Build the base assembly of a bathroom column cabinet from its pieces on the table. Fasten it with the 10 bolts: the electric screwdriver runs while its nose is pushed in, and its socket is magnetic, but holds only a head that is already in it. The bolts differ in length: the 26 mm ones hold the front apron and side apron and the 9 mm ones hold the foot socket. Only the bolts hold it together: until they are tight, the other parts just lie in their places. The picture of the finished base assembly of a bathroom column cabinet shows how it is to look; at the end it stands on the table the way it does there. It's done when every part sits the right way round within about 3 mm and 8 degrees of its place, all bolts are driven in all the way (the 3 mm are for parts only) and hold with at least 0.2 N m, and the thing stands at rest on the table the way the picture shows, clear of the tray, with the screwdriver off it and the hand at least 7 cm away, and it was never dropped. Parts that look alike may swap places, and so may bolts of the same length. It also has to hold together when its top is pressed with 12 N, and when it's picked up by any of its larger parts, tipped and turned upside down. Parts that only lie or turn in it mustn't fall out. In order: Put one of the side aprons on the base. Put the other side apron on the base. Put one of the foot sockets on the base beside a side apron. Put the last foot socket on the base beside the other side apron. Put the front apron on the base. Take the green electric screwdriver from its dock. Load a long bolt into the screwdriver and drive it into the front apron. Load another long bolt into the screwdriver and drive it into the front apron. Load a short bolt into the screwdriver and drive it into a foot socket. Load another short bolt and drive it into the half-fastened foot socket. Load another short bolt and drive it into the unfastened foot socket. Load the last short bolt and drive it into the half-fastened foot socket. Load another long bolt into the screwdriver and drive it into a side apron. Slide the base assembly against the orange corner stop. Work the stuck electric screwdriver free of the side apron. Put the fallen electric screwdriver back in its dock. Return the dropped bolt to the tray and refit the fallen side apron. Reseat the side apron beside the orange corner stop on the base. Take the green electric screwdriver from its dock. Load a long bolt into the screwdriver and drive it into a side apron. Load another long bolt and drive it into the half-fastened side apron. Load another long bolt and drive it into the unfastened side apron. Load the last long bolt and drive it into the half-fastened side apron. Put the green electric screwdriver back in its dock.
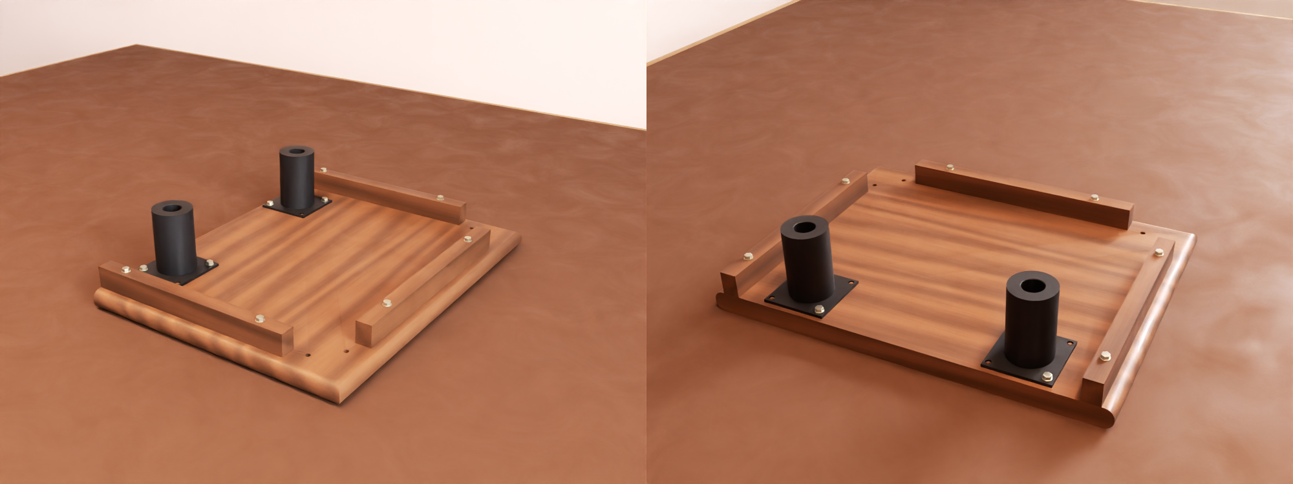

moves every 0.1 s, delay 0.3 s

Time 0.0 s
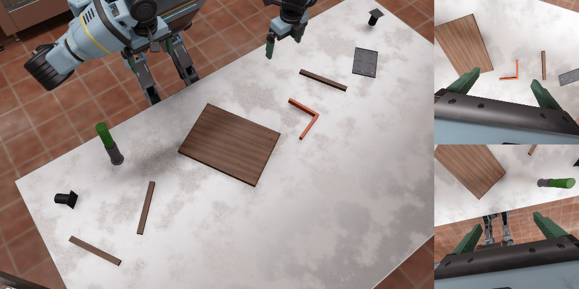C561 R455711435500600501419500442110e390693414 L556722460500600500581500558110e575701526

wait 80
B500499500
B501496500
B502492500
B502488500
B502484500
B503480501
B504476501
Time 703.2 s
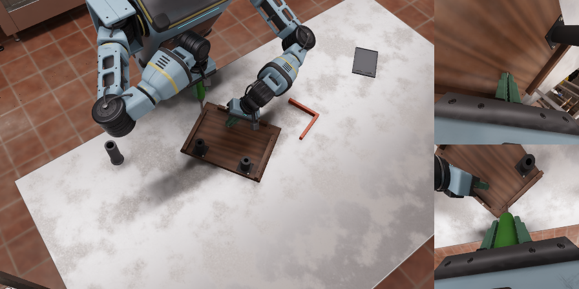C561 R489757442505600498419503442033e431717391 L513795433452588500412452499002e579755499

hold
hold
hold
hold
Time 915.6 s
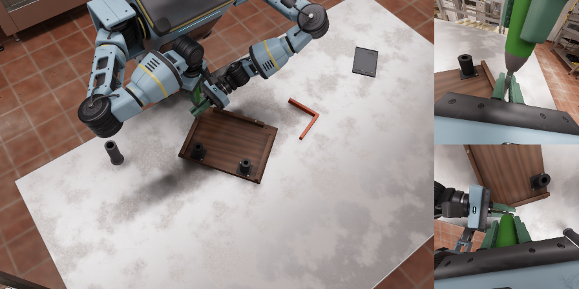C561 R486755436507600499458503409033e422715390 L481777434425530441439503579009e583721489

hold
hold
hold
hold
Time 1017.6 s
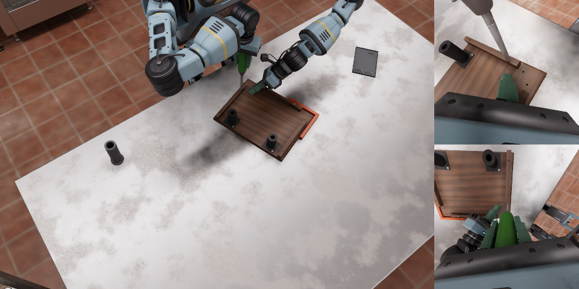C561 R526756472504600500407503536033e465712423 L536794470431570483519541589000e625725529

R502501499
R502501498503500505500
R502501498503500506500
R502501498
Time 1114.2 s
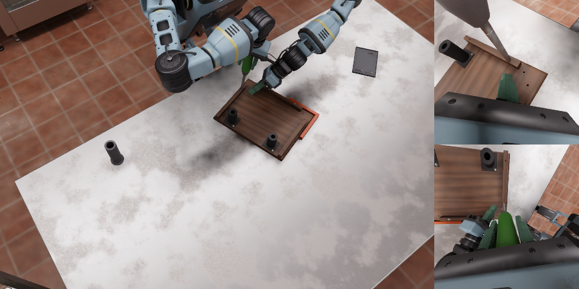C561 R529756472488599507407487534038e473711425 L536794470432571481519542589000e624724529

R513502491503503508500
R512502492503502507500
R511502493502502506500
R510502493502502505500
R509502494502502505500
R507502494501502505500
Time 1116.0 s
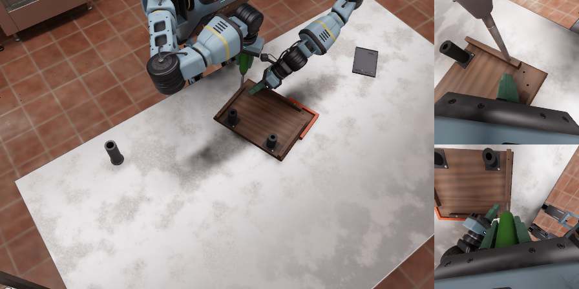C561 R527756472502600502407501536033e466711423 L536794470431570482519542589000e624725529

R496499499500500501500
R496499499500500501500
hold
R497499499500500502500
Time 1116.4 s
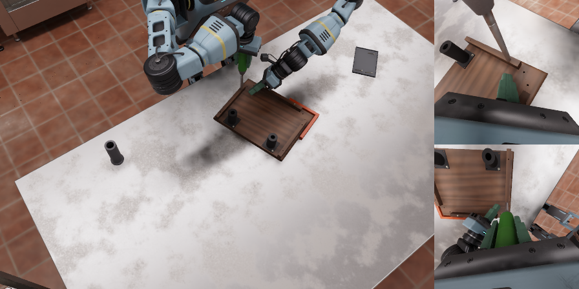C561 R526756473505600501407504536033e464711423 L536794470431570482519542589000e624725529

hold
hold
hold
hold
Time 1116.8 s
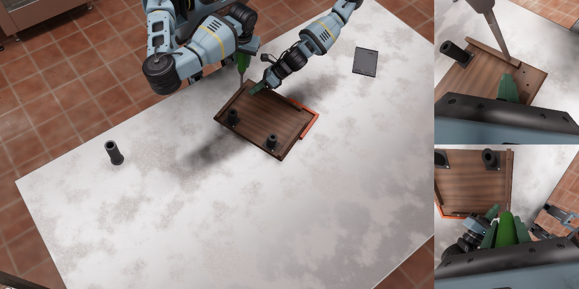C561 R525756473506600501407505536033e463711423 L536794470431570482519542589000e624725529

hold
hold
hold
hold
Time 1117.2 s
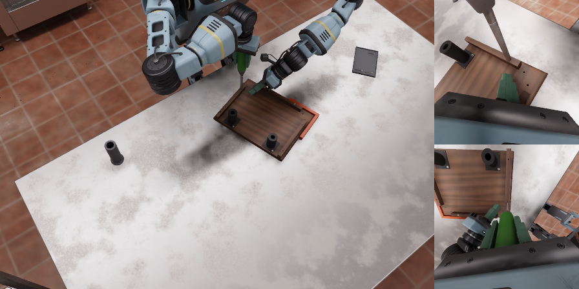C561 R525756473506600501407505536033e463711423 L536794470431570482519542589000e624725529

hold
hold
hold
hold
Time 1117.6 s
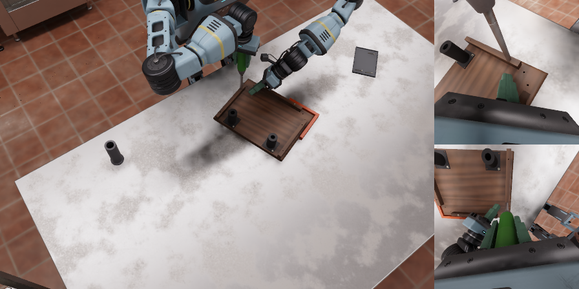C561 R525756473506600501407505536033e463711423 L536794470431570482519542589000e624725529

hold
hold
hold
hold
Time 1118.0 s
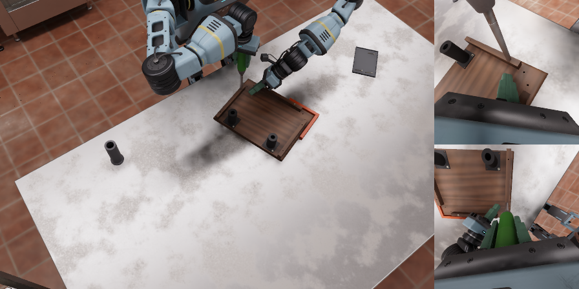C561 R525756473506600501407505536033e463711423 L536794470431570482519542589000e624725529

hold
hold
hold
hold
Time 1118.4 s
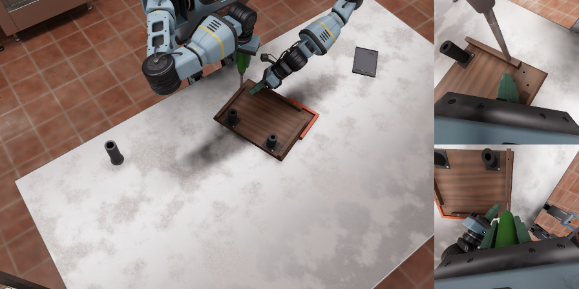C561 R525756473506600501407505536033e463711423 L536794470431570482519542589000e624725529

hold
hold
hold
hold
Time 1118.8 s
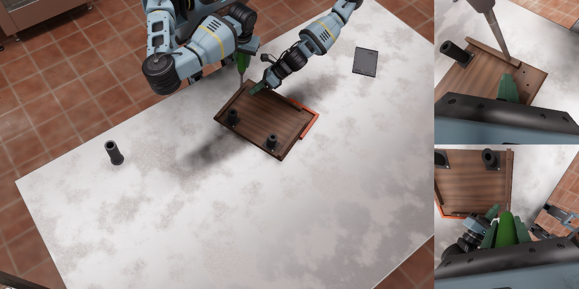C561 R525756473506600501407505536033e463711423 L536794470431570482519542589000e624725529

hold
hold
hold
hold
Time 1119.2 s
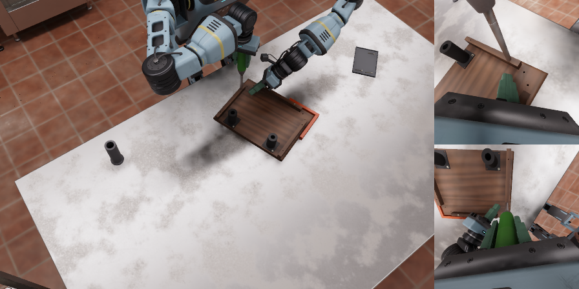C561 R525756473506600501407506536033e463711423 L536794470431570482519542589000e624725529

hold
hold
hold
L499524500
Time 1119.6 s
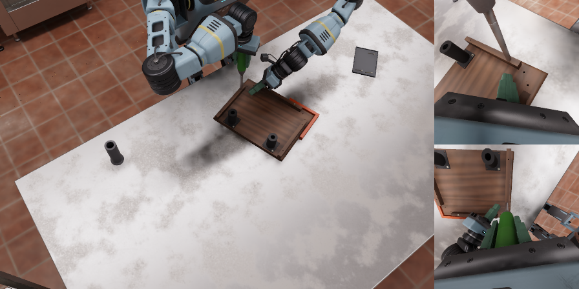C561 R525756473506600501407506536033e463711423 L536794470431570482519542589000e624725529

L499522501
L499519501
L499516501
L499513501
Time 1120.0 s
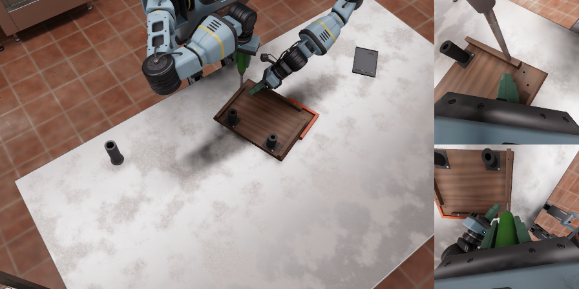C561 R525756473506600501407505536033e463711423 L536794470431570482519542589000e624725529

L499510501
L499507501
L500504501
L500503501
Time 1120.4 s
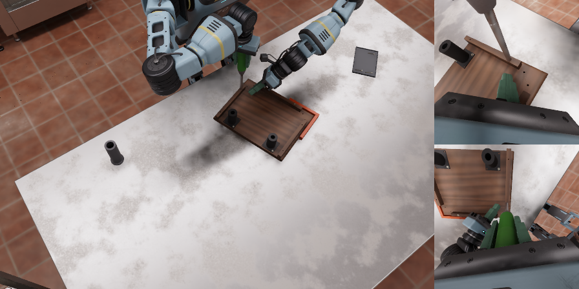C561 R525756473506600501407505536033e463711423 L536794470432571483519540589000e624724528

L500502501
hold
hold
L500503501
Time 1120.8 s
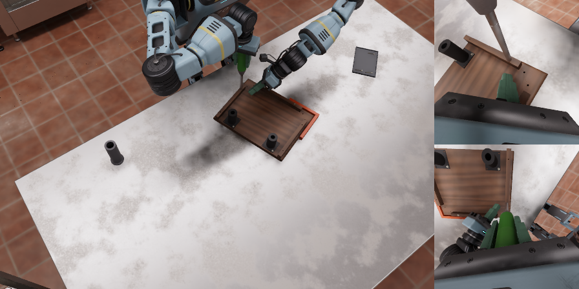C561 R525756473506600501407505536033e463711423 L536794470433572483520540590000e624723528

hold
hold
hold
hold
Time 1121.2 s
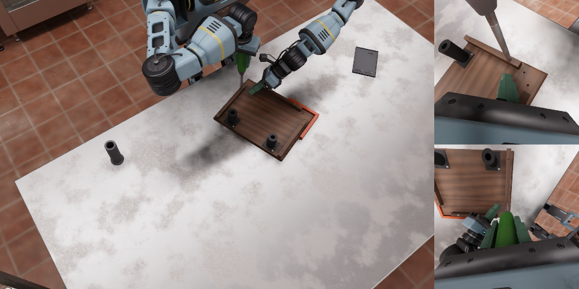C561 R525756472506600501407505536033e463711423 L536794470433572483520540590000e624723528

hold
hold
hold
hold
